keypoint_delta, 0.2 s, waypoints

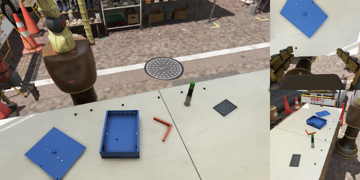R -624 643 594, 0 100 0, -97 0 -22, 132. Base. Camera 961, -3 70 71, 100 4 0

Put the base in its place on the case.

R500536500500500500500500500
